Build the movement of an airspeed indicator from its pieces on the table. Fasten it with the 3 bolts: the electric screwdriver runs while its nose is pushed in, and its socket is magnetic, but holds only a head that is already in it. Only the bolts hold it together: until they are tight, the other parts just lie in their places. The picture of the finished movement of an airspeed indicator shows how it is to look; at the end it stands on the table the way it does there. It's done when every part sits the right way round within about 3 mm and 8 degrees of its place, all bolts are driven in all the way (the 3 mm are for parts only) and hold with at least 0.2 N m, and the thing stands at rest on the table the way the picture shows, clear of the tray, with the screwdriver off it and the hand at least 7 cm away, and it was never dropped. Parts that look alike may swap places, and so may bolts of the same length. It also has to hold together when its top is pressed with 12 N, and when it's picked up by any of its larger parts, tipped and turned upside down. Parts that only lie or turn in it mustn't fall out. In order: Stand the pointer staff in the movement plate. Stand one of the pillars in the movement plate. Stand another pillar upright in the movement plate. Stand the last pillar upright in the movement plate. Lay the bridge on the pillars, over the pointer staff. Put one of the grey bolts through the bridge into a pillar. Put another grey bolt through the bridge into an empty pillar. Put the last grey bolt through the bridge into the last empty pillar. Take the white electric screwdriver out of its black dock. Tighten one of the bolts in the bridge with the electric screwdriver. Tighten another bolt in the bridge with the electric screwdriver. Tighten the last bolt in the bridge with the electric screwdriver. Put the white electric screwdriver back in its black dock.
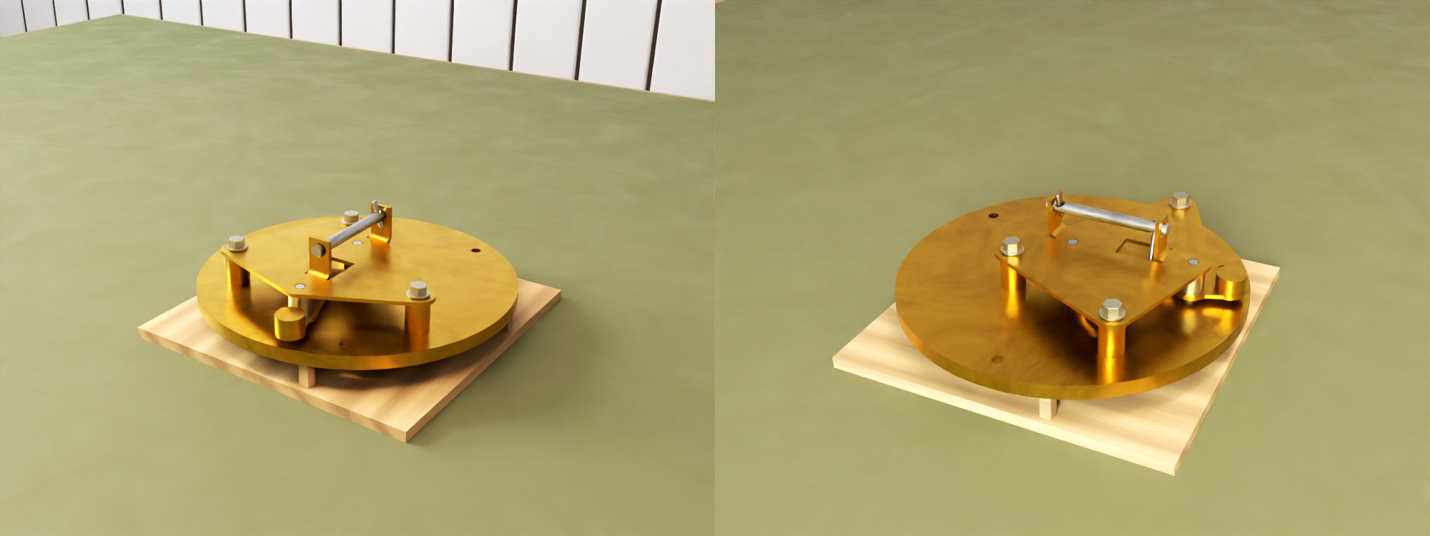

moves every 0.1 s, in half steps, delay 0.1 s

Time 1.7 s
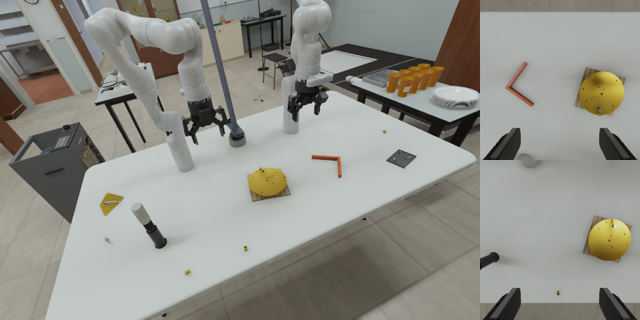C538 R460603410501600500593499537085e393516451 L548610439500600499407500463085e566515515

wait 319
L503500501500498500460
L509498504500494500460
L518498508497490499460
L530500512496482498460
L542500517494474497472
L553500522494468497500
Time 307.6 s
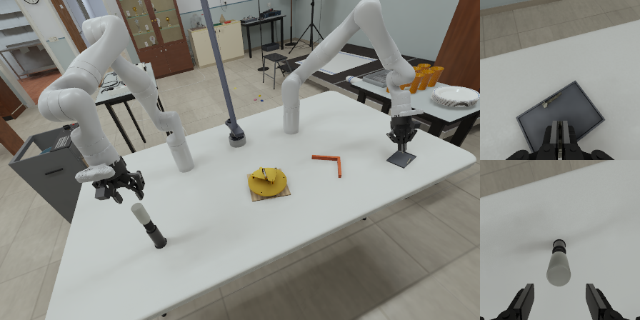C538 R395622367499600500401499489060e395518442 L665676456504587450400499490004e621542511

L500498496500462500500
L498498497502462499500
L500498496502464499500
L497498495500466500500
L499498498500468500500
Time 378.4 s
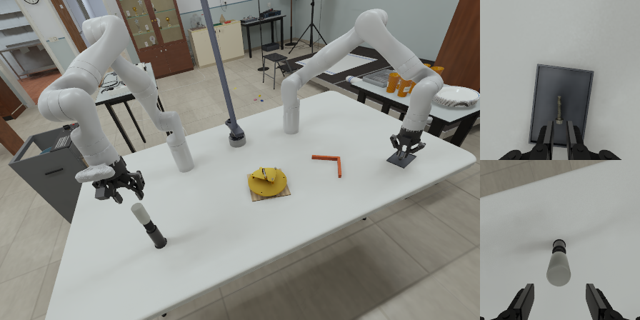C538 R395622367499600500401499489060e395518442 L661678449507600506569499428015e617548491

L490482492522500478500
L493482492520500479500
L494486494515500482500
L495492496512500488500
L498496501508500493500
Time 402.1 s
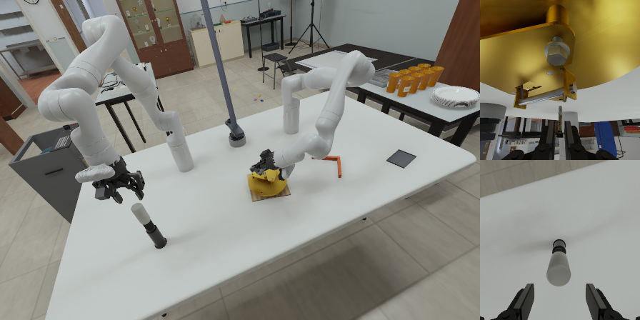C538 R395622367499600500401499489060e395518442 L493666438430558541449500414011e593575453

L502508499
L500506500
L500504500
L500504500
L500504500
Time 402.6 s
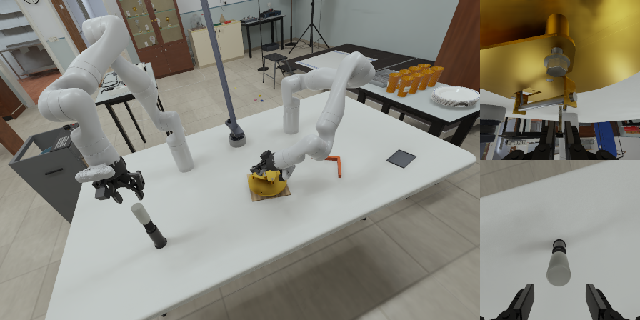C538 R395622367499600500401499489060e395518442 L493667438430558541449500414011e593576452

L500504500
hold
L500502500
L500502500
hold
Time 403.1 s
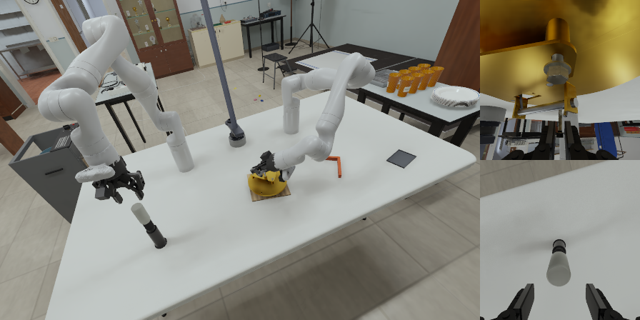C538 R395622367499600500401499489060e395518442 L493668438430558541449500414011e593577452

L500502500
hold
L500502500
L500504500
L500504500
L500504500
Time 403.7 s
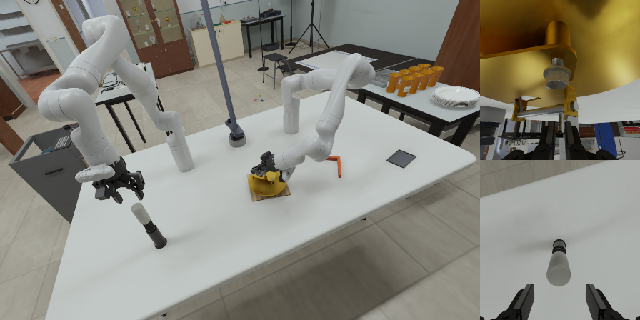C538 R395622367499600500401499489060e395518442 L493669438430558541449500414011e593577452

L500506500
L500508500
L500508500
L500506500
L500508500
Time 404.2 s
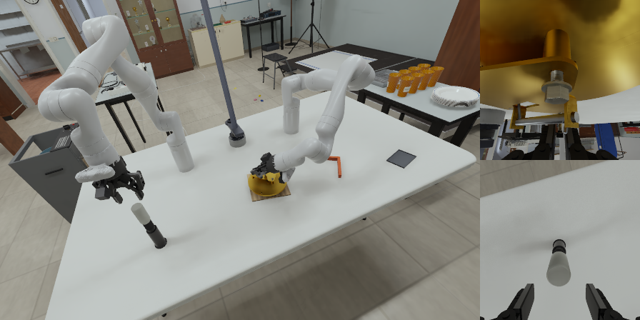C538 R395622367499600500401499489060e395518442 L493670438430558541449500414011e593579451

L500508500
L500506500
hold
hold
hold
L500500500
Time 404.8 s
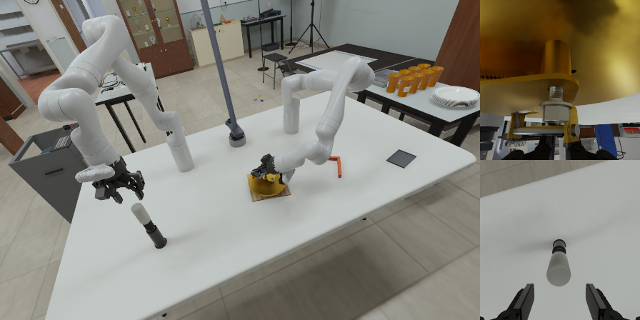C538 R395622367499600500401499489060e395518442 L493672438430558541449500414011e593580451

hold
Le528532500
hold
L502500499500500500515
L500498500500502500506
L500500500
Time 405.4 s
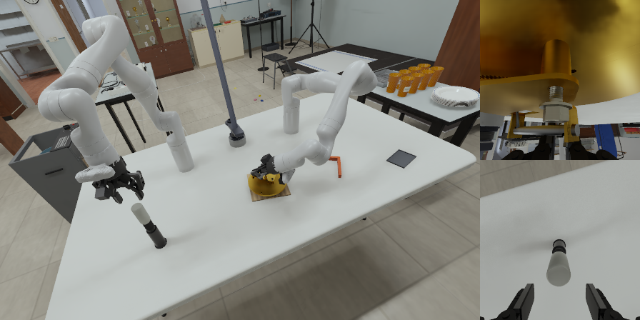C538 R395622367499600500401499489060e395518442 L493672438430558541449500414018e597584451

L498500501500500500500
hold
L502498499
L503494498
L507488496
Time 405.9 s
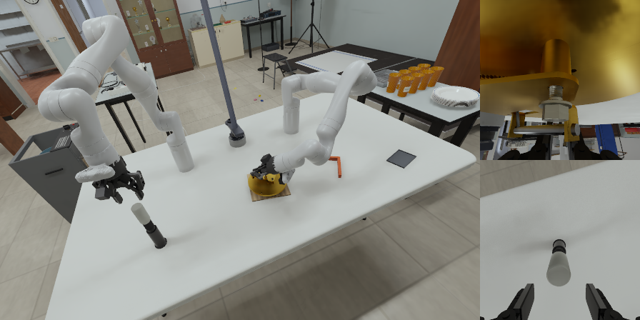C538 R395622367499600500401499489060e395518442 L493672438430558541449500414017e597584451

L510480497
L510476494
L510474494
L509480495
L508484493
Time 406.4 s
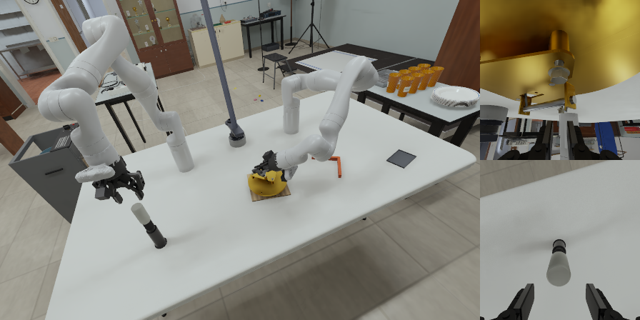C538 R395622367499600500401499489060e395518442 L495666437430558541449500414017e598580453

hold
hold
hold
hold
L500500500
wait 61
L500494500
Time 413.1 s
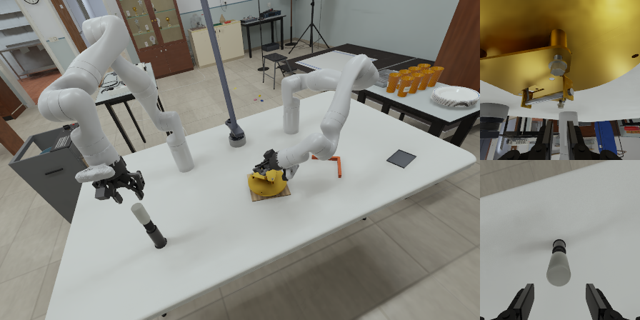C538 R395622367499600500401499489060e395518442 L496665436430558541449500414017e598579453

L501486502
L510472506496500498500
L522464510497500495500
L545456518494500490500
L566456526491500484500
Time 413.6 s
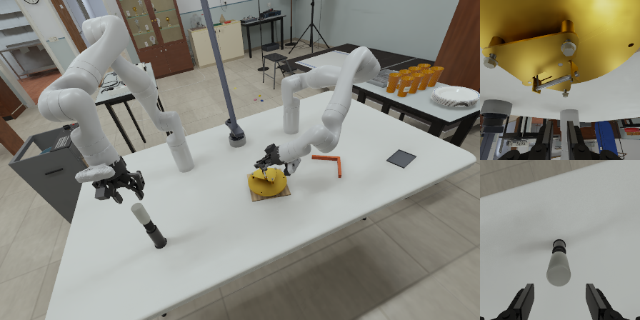C538 R395622367499600500401499489060e395518442 L499659438432561540449500414017e599574456

L583460535486500480500
L590470542487500478500
L595478547486500476500
L597480547486500476500
L597484547486502476500
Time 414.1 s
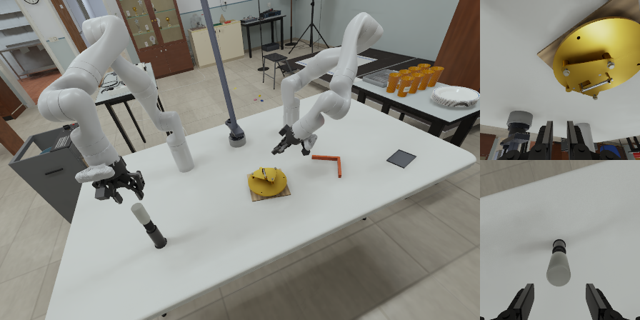C538 R395622367499600500401499489060e395518442 L522650448445577532450499414017e604551476

L596484546485502474500
L597488543485502474500
L600490541487500473500
L601492543488500475500
L601492545485500474500
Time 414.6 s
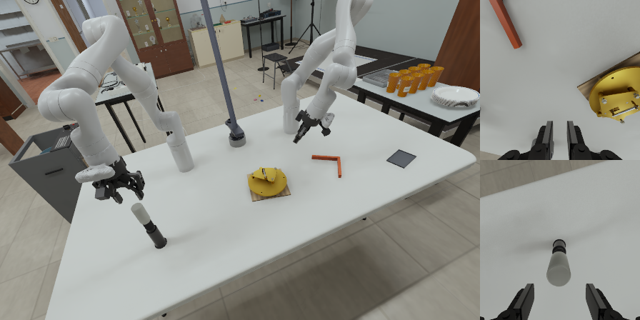C538 R395622367499600500401499489060e395518442 L547647460464591520449499414017e603532501

L602496547485500474500
L602500547485500474500
L602504547485500474500
L600506544485502474500
L592506539489500477500
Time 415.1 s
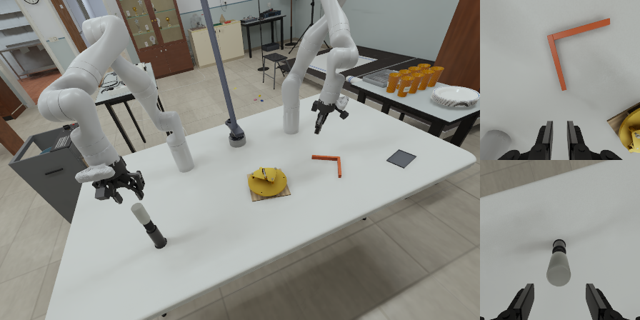C538 R395622367499600500401499489060e395518442 L574647472486599507449499414017e593520526

L582508533490500478500
L561508525491500484500
L539504514494500490500
L519502505
L506500503
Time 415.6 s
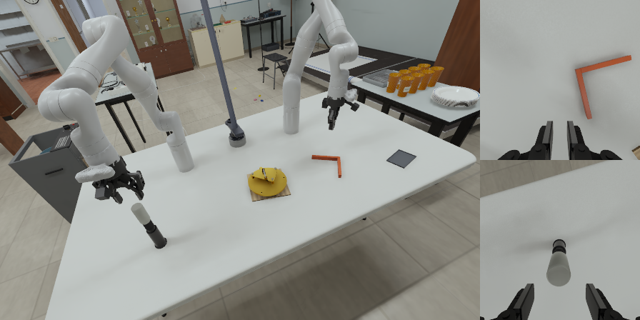C538 R395622367499600500401499489060e395518442 L590648479500600500449499414017e583516537

hold
L500500500499500498500
hold
hold
hold
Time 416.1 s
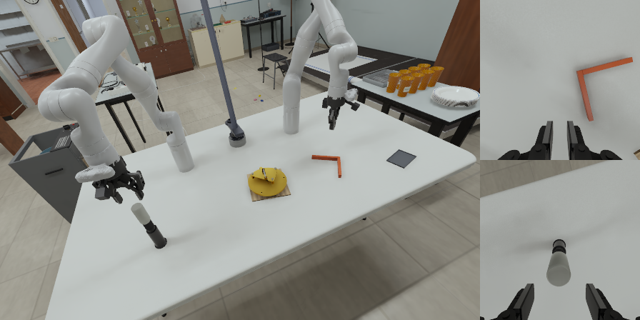C538 R395622367499600500401499489060e395518442 L590649479500600499449500414017e582515537

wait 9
R500504500
R502510499
R502518499
R502526499
R502532499
R502536499
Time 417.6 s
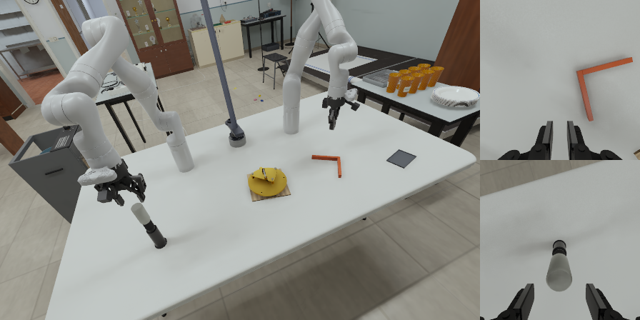C538 R395625367499600500401499489060e395519441 L590649479500600499449500414017e582515537

R501534502
R500532500
R500528500
R500528500
R500524500
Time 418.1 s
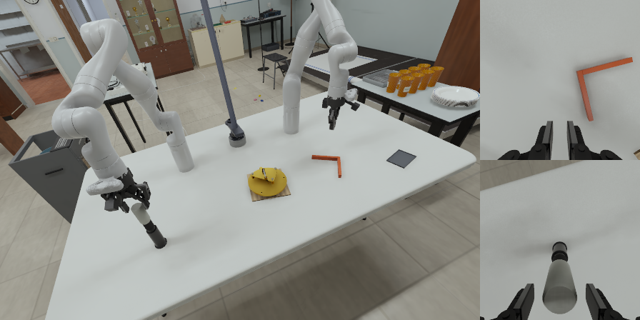C538 R396634367499600500401499489060e395520438 L590649479500600499449500414017e582515537

R500520500
R500514500
R500508500500500500460
R500502500500500500460
R500500500500500500460
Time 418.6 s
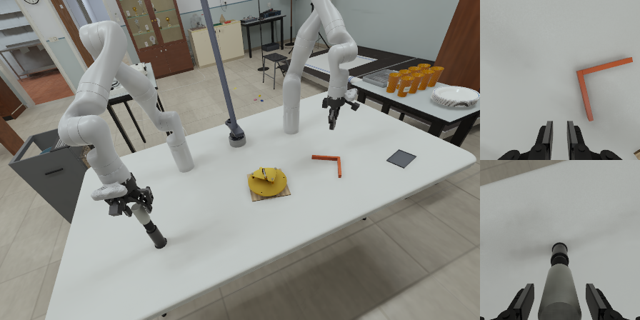C538 R396638367499600500401499489060e395521436 L590649479500600499449500414017e582515537

hold
R500500500500500500460
R500500500500500500490
R500500500500500500490
R500500500500500500490
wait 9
Re514498501
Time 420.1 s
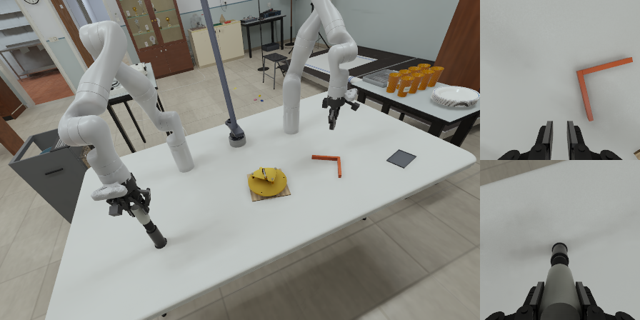C538 R396638367499600500401499489037e395521436 L590649479500600499449500414017e582515537

hold
hold
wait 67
R500498500
R502494499
R502488499
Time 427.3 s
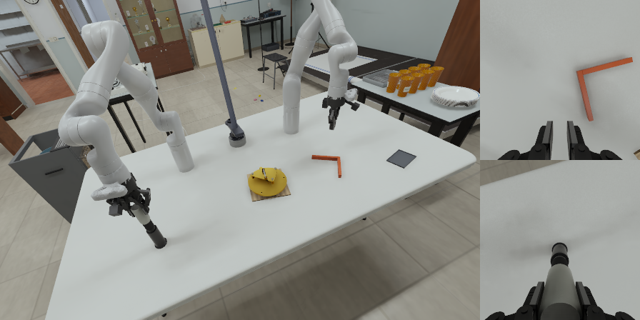C538 R396638367499600500401499489037e396521436 L590649479500600499449500414017e582515537

R502478499
R502464499
R502454499
R500444500
R498440501
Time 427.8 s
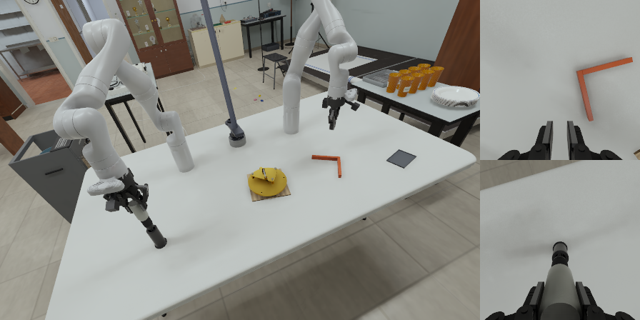C538 R396632367499600500401499489037e397520438 L590649479500600499449500414017e582515537

R498434501
R498436501
R505440504
R515450510
R536462525
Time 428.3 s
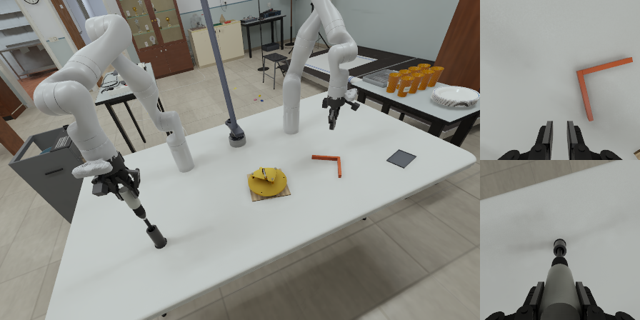C538 R396616367499600500401499489037e397518444 L590649479500600499449500414017e582515537

R554472540
R570482552
R580490557
R587494561
R588496562
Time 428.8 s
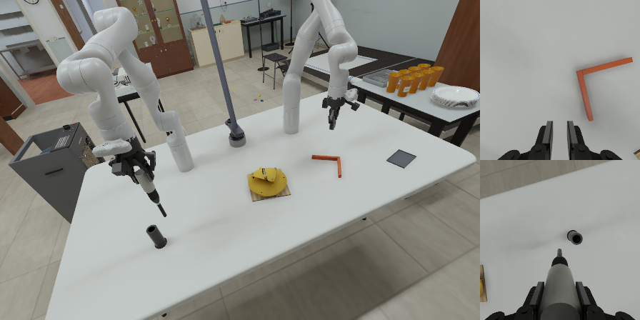C538 R410610378499600500401499489037e400514454 L590649479500600499449500414017e582515537

R586500563
R586500563
R587500565
R588500567
R588498567
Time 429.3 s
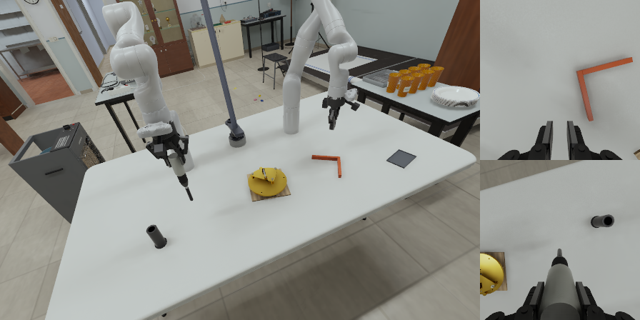C538 R433610395499600500401499489037e402512465 L590649479500600499449500414017e582515537

R588496562
R587496561
R586500563
R582502565
R583500567
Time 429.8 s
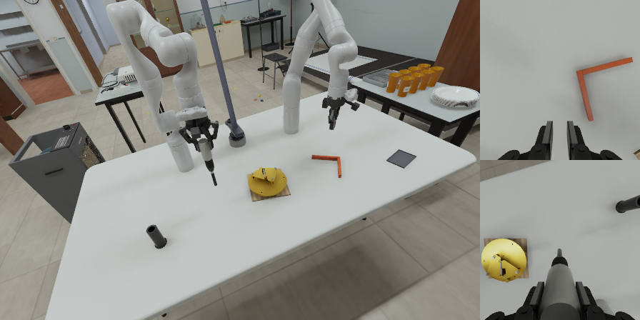C538 R455611412499600500401499489037e404512468 L590649479500600499449500414017e582515537

R582500565501500497500
R584504564
R582514561
R581522559
R571528554
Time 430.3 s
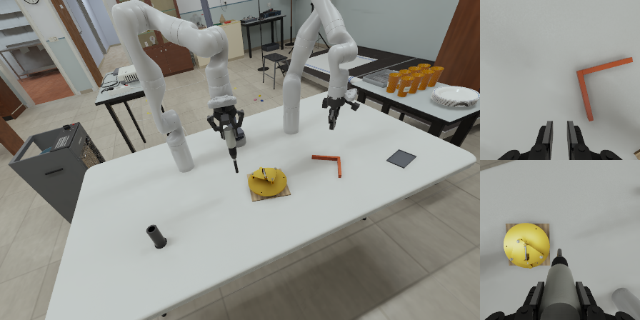C538 R476612429499600500401500490037e410513465 L590649479501600499449500414017e582515537

R559530544
R543530530
R526528517
R513522506
R504516502
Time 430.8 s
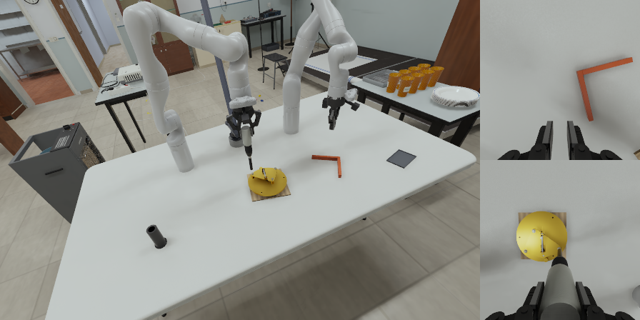C538 R490620439499600500401499489037e419515461 L590649479501600499449500414017e582515537

R500508500
hold
hold
hold
hold
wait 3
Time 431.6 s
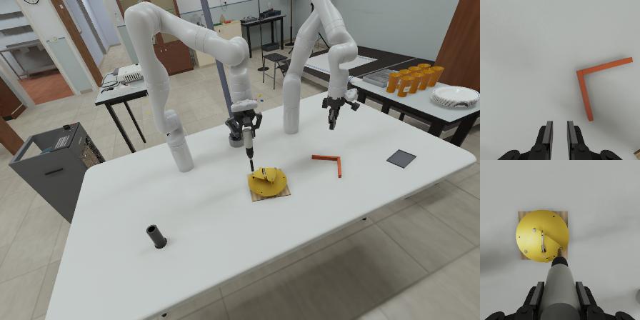C538 R490623439500600500401500489037e420515460 L590649479500600499449500414017e582515537

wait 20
R497504499
R496508498
R496512498
R497512499
R498514501
R500512500
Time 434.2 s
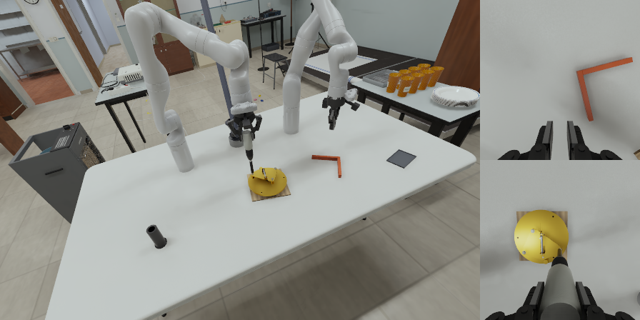C538 R490626439500600501401500489037e420515459 L590649479500600499449500414017e582515537

R500512500
R500514500
hold
hold
hold
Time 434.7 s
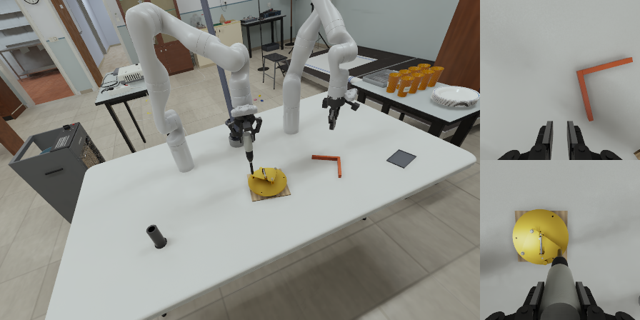C538 R490627439499600501401500489037e421516459 L590649479500600499449500414017e582515537

R498510501
R500512500
hold
hold
R498510501
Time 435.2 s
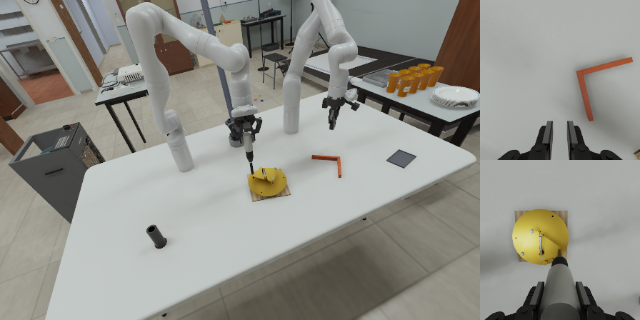C538 R490628439499600501401499489037e421516459 L590649479500600499449500414017e582515537

R498512501
hold
hold
hold
hold
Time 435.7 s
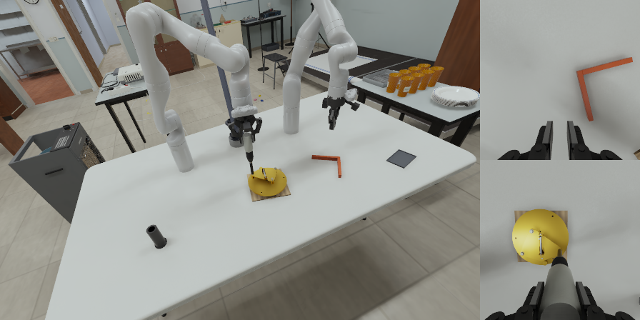C538 R490628439499600500401500489037e421516459 L590649479500600499449500414017e582515537

hold
Re508500509
R500510500
R498512501
hold
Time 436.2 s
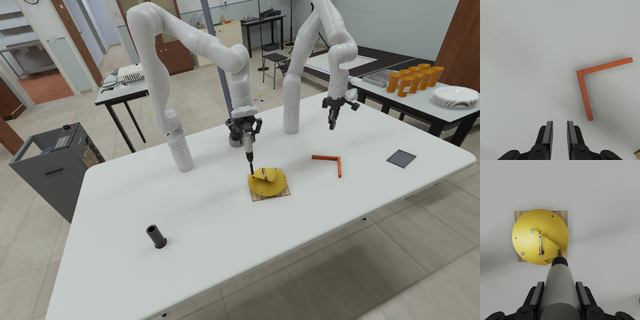C538 R490628439499600501401500489037e422516460 L590649479500600499449500414017e582515537

R497514499
hold
R500514500
hold
R498514501
